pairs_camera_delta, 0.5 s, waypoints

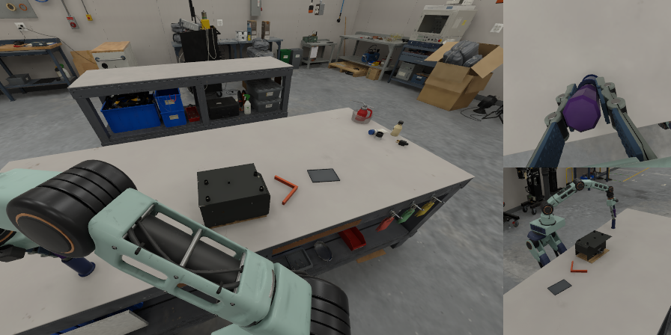R -568 246 562, -9 57 81, 95 -21 25, 28. Base. Camera 691, 0 -76 -65

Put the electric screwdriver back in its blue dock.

position x=+0 y=+1 z=-1 rotation rx=-0.1 ry=+0.0 rz=+0.0 grip=-27
